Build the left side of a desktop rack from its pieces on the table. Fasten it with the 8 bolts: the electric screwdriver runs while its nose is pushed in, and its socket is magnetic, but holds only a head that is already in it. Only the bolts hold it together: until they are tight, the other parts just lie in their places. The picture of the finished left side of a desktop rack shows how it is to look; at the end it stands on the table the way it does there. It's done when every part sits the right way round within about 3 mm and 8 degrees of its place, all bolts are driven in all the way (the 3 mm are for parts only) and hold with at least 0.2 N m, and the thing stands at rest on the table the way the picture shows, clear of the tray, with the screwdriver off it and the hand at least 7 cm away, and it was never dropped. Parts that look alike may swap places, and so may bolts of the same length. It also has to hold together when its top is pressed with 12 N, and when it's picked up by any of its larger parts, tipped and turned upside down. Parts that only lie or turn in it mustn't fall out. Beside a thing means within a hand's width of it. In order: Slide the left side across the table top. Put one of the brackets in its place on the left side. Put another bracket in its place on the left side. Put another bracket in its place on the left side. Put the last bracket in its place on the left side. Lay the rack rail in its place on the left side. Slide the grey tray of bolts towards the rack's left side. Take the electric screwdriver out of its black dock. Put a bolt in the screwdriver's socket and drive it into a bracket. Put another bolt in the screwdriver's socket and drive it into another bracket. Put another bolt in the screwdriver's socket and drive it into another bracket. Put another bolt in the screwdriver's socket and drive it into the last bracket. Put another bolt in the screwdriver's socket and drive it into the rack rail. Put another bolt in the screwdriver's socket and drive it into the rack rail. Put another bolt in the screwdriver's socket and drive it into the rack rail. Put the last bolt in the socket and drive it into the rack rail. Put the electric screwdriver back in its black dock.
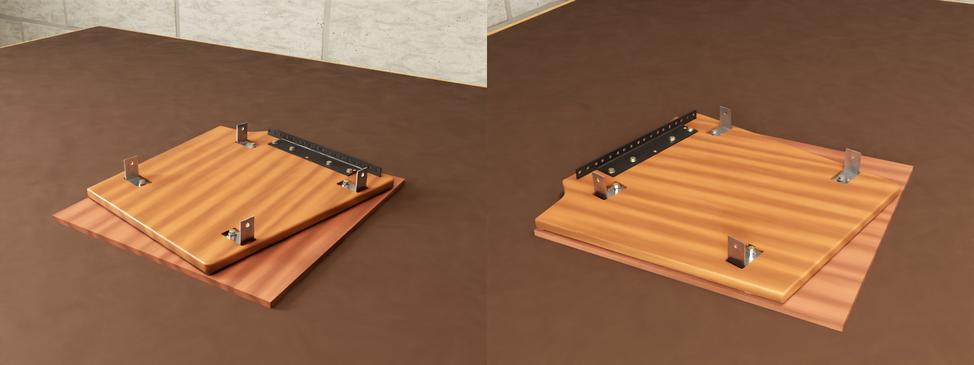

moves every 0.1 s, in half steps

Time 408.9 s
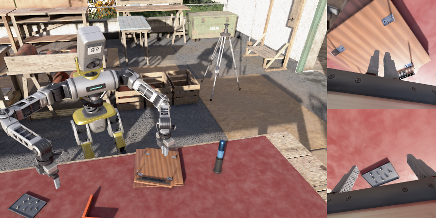C532 R364725445491600504570509430110e312661485 L505731497501600501560500420012e500687568

R439510456494586508500
R438510454493584506500
R440512454491584506500e496498501
R440512454492584508500
R445514457492580508500
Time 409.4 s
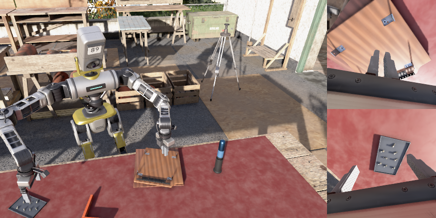C532 R348728432488599505498505400110e310661486 L505731497501600501560500420012e500687568

R449520464493570506500
R461532474493552506500
R477540481495534505500
R490546490498516502500
R495542497
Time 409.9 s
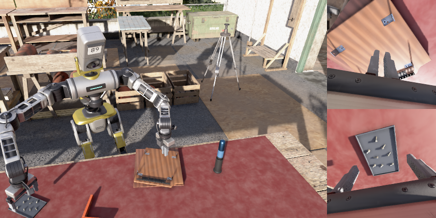C532 R340737427487599506463501407110e313665485 L505731497501600501560500420012e500687568

R498532500
R500520500
R500510500498500500500
hold
hold
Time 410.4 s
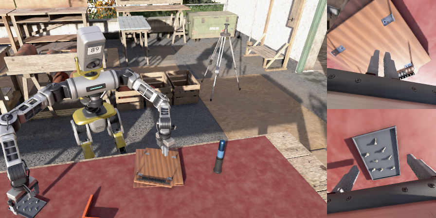C532 R340742427487599505463500407110e313667485 L505731497501600501560500420012e500687568

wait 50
R500504500
R500510500
R500516502
R498520502
R498524502
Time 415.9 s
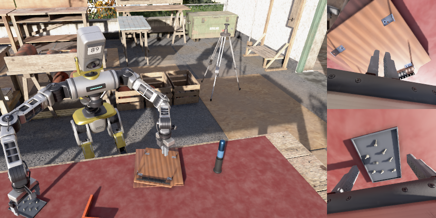C532 R340744427487599505463500407110e314668484 L505731497501600501560500420012e500687568

R500526502
R500522502
R500516502
R500510500
R500508498
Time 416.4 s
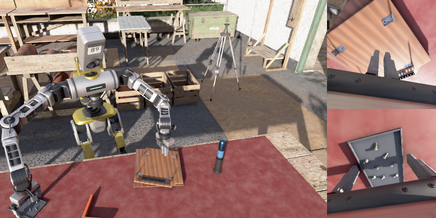C532 R340750428487599505463500407110e315670484 L505731497501600501560500420012e500687568

hold
hold
R500498500500500500460
R500500500500500500460
R500500498500500500460
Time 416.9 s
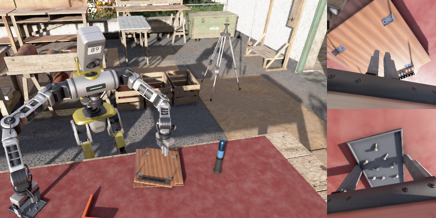C532 R340750428487599505463500407095e315670484 L505731497501600501560500420012e500687568

R500500498500500500490
R500500500500500500490
R500500502500500500490
R506500507
R511500514
R517500523
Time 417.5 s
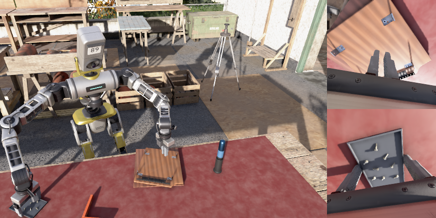C532 R340750428487599505463500407096e315670484 L505731497501600501560500420012e500687568

R525500529
R532500534
R541500544
R548500551
R554498556e494490501
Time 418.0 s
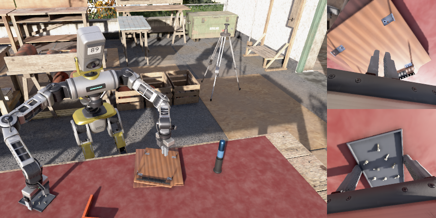C532 R349751438486599504463499407096e312669486 L505731497501600501560500420012e500687568

R554500559
R554498559
R553498560
R553496560
R553496560
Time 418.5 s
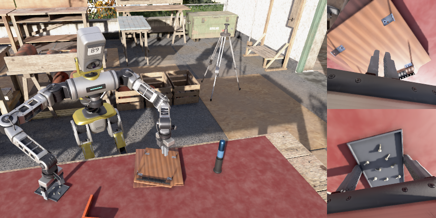C532 R360751451486599504462499407096e312669485 L505731497501600501560500420012e500687568

R551496554
R548498549
R549498554
R550498556
R552498556
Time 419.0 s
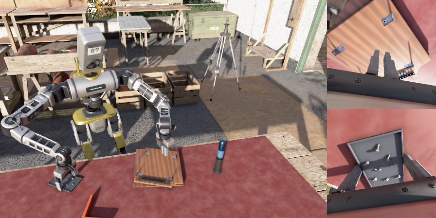C532 R374751466487599504463499407096e317670483 L505731497501600501560500420012e500687568

R552496556e530500487
R549496554
R547496553
R539496545
R530496534
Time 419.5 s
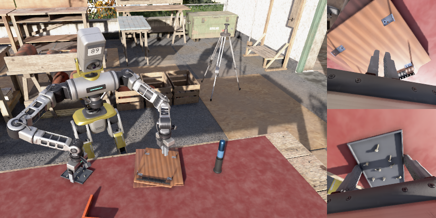C532 R385751478487599505463499407096e324671481 L505731497501600501560500420012e500688568

R525496529
R522496524
R514496515
R509496510
hold
